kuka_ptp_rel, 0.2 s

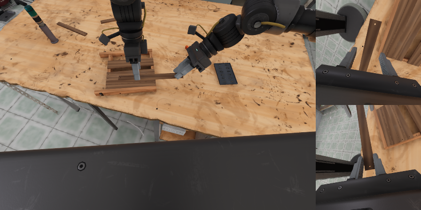R joints 88 44 -94 112 -46 23 -99, 454 -104 184, -19 71 -68, 97 0 -26, 26. L joints 110 6 -111 95 -70 33 89, 460 53 200, -26 0 -97, 97 0 -26, 59. Torso joints 696. Base. Camera 112 -4 611, 44 -3 -90, -6 -100 0

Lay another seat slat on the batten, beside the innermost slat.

R: PTP_REL {A1 0.01, A2 -0.05, A3 0.01, A4 0.00, A5 -0.01, A6 -0.03, A7 0.05}
R: GRIP(14.7)
L: PTP_REL {A1 -0.28, A2 0.29, A3 0.01, A4 0.50, A5 0.13, A6 -0.45, A7 0.23}
L: GRIP(50.7)
